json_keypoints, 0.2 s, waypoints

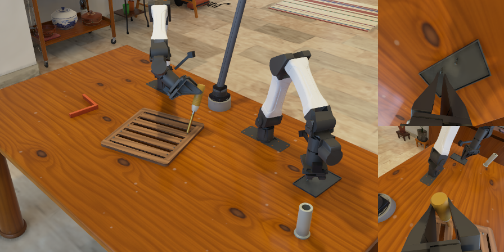R 197 77 181, -28 77 -57, 77 54 35, 31. L 171 569 29, 0 -1 -100, -69 72 0, 12. Camera 1321 1198 1026, -58 -61 -54, -72 69 -2
{"right": {"points": [231.1, -15.9, 248.7, 177.3, 63.2, 171.8, 216.5, 90.7, 189.7]}, "left": {"points": [170.7, 570.2, 148.8, 159.3, 580.9, 28.7, 181.7, 557.5, 28.9]}}

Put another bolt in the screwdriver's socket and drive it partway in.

{"right": {"points": [231.0, -16.3, 250.0, 180.1, 64.8, 174.8, 211.8, 87.2, 188.7]}, "left": {"points": [170.5, 570.2, 144.1, 159.4, 581.7, 24.1, 181.8, 558.1, 24.2]}}
